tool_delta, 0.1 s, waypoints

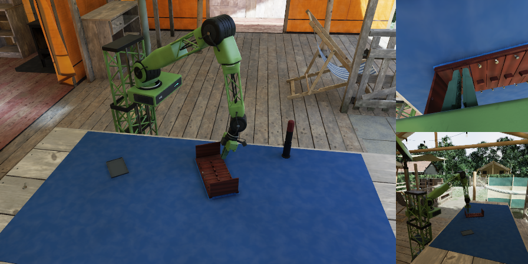R 103 1070 1323, -33 94 -8, 22 0 -97, 6. Base. Camera 1097, -2 56 83, 100 3 0

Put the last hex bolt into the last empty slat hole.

R506499509500500500494 B500500500
